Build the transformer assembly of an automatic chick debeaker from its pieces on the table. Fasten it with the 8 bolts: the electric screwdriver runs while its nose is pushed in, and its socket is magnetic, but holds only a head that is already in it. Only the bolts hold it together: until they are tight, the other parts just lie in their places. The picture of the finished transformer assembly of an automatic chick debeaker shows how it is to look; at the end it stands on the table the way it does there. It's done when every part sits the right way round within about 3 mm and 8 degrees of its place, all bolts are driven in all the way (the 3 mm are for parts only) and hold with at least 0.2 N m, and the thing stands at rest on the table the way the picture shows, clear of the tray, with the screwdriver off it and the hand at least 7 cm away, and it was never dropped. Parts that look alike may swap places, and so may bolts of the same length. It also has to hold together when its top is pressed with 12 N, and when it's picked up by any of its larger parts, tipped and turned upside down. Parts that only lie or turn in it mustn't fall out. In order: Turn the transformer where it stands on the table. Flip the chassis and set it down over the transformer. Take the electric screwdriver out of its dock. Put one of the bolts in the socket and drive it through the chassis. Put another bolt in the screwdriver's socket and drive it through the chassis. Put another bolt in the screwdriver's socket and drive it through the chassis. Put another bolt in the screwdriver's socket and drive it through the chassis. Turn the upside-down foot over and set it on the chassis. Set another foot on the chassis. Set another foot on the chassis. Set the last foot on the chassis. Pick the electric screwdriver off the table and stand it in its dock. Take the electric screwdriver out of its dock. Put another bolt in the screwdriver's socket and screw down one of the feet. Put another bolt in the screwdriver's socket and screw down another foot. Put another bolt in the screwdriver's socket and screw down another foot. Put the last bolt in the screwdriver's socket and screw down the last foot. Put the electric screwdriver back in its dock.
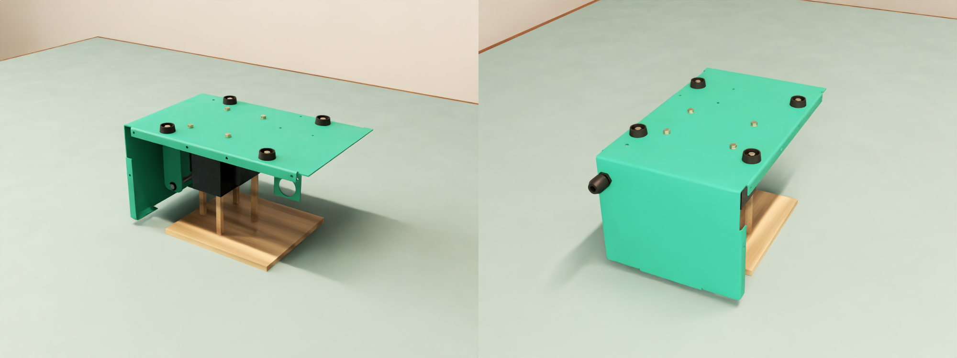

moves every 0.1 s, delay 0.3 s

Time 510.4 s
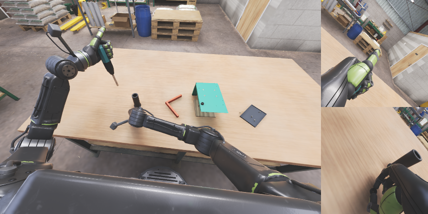C554 R464647329500600500460500592003t518534606i519560608m506545563r490543556l478542551e548607286 L455560372592512537538498408000t565404580i522464565m505466570r489466572l472460576e395599275 E506554

R528459501499506500500
R528459501499507500500
R529460501500507500500e517483507
R532464502500507500500
R536471502500508499500
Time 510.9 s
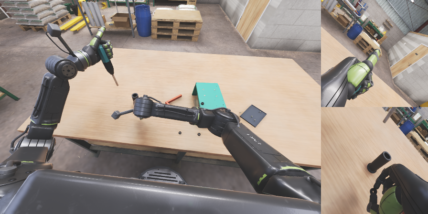C554 R476627330500600500469500595003t518534606i519560607m506545563r490543556l478542551e559592298 L455559372592512537538498408000t565404580i522464565m505466570r489466572l472460576e395599275 E506554

R539478502499509499500
R542484503500510500500e532484501
R545490503500510500500
R548493502500511500500e536491493
R548495502499511500500
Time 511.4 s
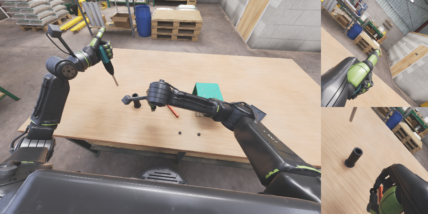C554 R493611332500600500483500599003t518534606i519560607m506545563r490543556l478542551e571586300 L455560372592512538538498408000t565404580i522464565m505466570r489466572l472460576e395599275 E506554

R549497503500511499500
R549499503500512499500
R549500502500512500500
R548501502500511500500e532496479
R548502502500511500500
